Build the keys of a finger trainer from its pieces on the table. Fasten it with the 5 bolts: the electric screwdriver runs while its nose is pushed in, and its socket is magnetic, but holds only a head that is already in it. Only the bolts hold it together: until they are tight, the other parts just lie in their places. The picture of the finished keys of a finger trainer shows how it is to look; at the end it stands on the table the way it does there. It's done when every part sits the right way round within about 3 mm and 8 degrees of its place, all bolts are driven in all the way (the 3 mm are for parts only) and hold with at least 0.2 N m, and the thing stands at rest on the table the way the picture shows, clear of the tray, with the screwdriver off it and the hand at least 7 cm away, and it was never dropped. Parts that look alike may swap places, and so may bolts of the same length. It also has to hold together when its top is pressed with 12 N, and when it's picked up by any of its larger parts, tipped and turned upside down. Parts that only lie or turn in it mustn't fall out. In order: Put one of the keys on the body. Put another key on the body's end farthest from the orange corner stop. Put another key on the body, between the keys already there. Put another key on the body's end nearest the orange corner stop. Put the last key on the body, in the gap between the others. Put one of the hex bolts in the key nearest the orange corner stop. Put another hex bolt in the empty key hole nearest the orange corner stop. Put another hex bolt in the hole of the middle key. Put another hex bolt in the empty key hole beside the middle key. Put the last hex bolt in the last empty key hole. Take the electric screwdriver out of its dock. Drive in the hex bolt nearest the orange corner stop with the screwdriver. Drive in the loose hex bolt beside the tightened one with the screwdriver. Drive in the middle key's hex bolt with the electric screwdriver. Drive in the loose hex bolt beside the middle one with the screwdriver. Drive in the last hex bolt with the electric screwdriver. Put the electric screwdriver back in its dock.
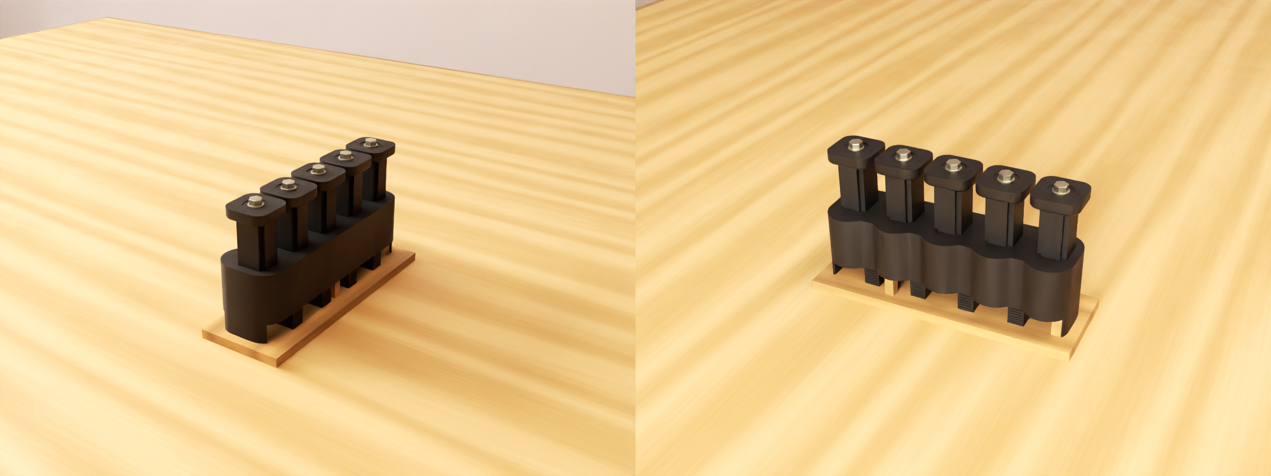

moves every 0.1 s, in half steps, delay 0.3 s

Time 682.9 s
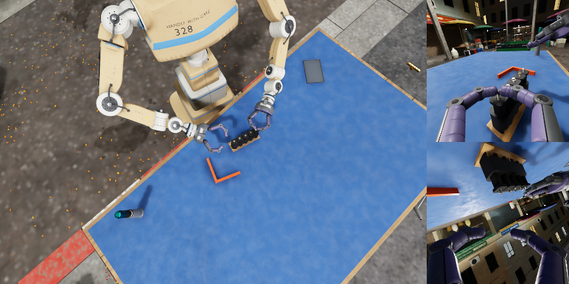C574 R503745318592532476536459584040t500471630i500528631e391695346 L539759338461511409408504540001t500510630i500492630e570717449

hold
hold
hold
hold
hold
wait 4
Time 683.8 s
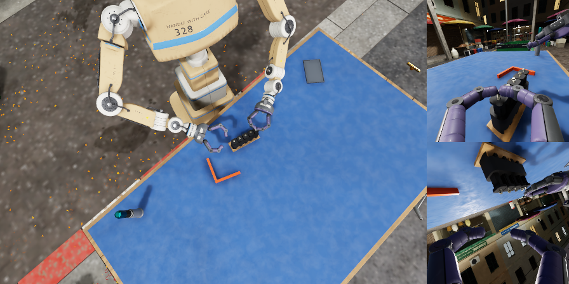C574 R503745318592532476536459584040t500471630i500528631e391695346 L539759338461511409408504540001t500510630i500492630e570717449

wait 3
L501498504
hold
L501496504i500502499
Lt500499500i500501500
Lt500504500i500496500
Lt500506501i500492501
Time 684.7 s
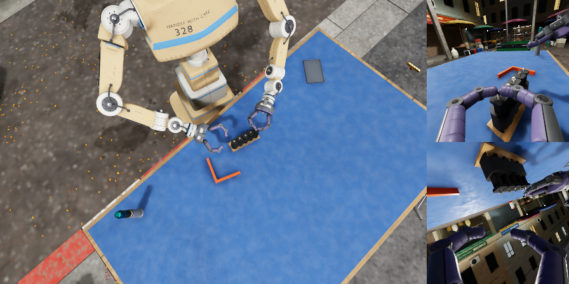C574 R503745318592532476536459584040t500471630i500528631e391695346 L540759338461511409408504540001t500510630i500492630e570717449

hold
hold
hold
Lt500501500
hold
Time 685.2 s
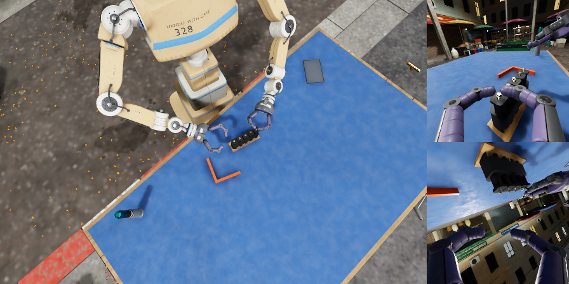C574 R503745318592532476536459584040t500471630i500528631e391695346 L540759338461511409408504540009t500514630i500488631e570717449

hold
hold
hold
hold
hold
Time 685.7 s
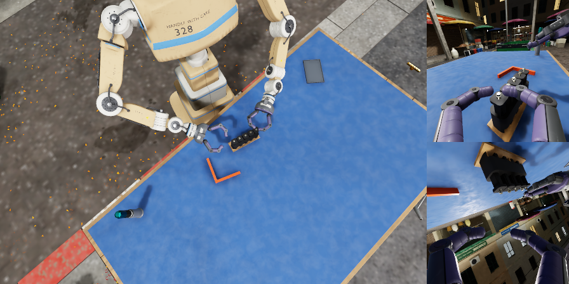C574 R503745318592532476536459584040t500471630i500528631e391695346 L540759338461511409408504540013t500515630i500486631e570717449

hold
hold
hold
hold
hold
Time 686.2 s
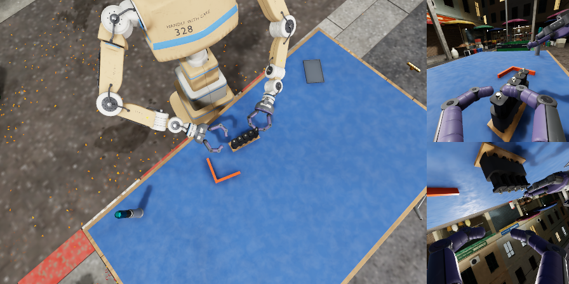C574 R503745318592532476536459584040t500471630i500528631e391695346 L540759338461511409408504540013t500515630i500486631e570717449

hold
hold
hold
hold
hold
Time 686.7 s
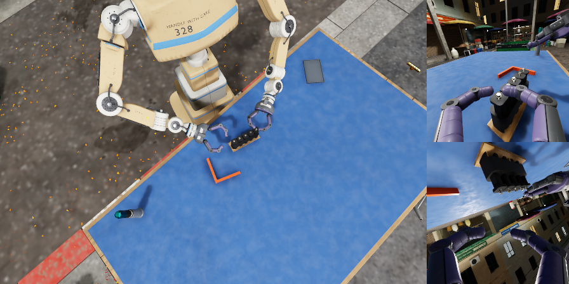C574 R503745318592532476536459584040t500471630i500528631e391695346 L540759338461511409408504540013t500515630i500485631e570717449

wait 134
R499486503 L499490503
R499472503 L499480503
R499450503 L499468503
R501430502 L499458503e524480501
R501410502 L499450503
R499400503 L501450502
R499402503 L501458502
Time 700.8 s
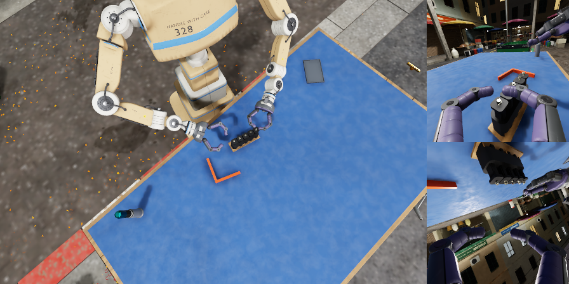C574 R503738318592532476536459584040t500471630i500528631e389692345 L539755338461511409408504540013t500515630i500485631e572716450

R499414503e489450489 L500470504
R499436503 L500484504
R499456503 L499492503
R501474502
hold
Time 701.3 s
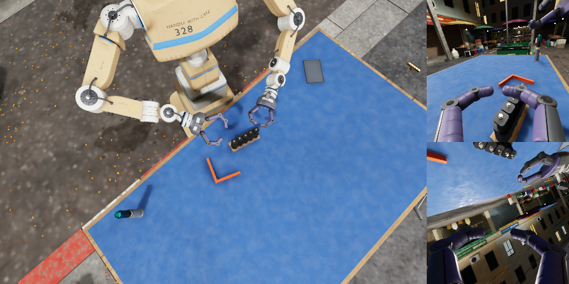C574 R503714318592532476536459584040t500471630i500528631e384679342 L540745338461511409408504540013t500515630i500485631e578711452

R499498503
hold
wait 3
B501498500
B502493500
B503487500
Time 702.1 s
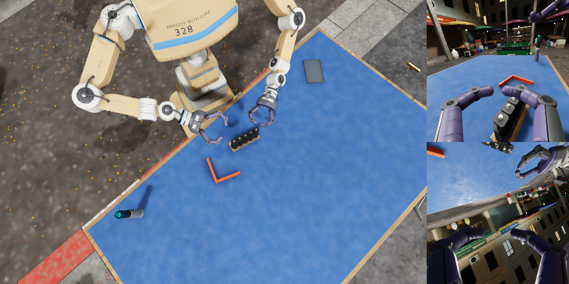C574 R502710318592532476536459584040t500471630i500528631e383676341 L539745338461511409408504540013t500515630i500485631e578711452

B505480500
B507473500
B509467499
B511461499
B512455500
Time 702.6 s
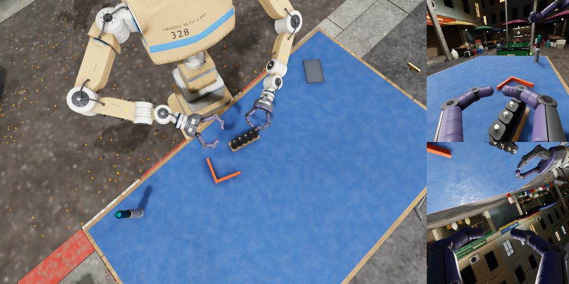C574 R498710313592532476536459584040t500471630i500528631e379676338 L535745334460511409408504540013t500515630i500485631e574711448

B514450500
B515446499
B516441499
B517437499
B517436499
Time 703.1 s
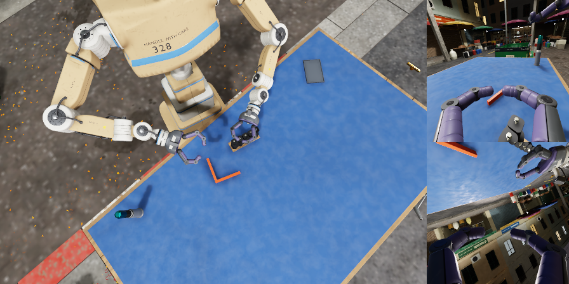C574 R482710298592532476536459584040t500471630i500528631e362676322 L519745318460511409409504540013t500515630i500485631e557711432

B518432499
B519429500
B519431500
B519430499
B519429499
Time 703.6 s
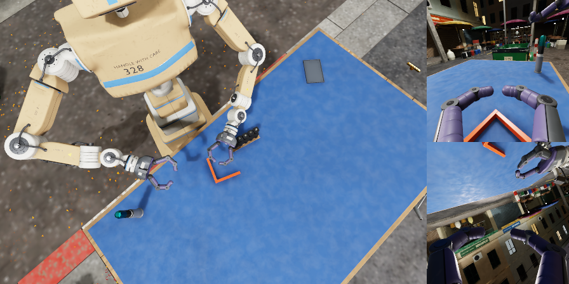C574 R452710271592532476537459583040t500471630i500528631e336676298 L489745291460511409409504541013t500515630i500485631e531711408

B518432499
B518434499
B517435499
B516440499
B515444500
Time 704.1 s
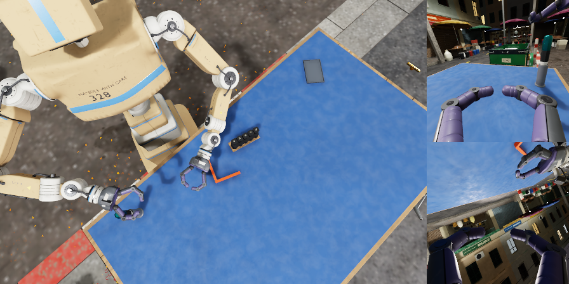C574 R423710244591532476537459583040t500471630i500528631e307676272 L460745264460511409409504541013t500515630i500485631e503711381

B514448500
B513453499
B511458499
B510464500
B508470500
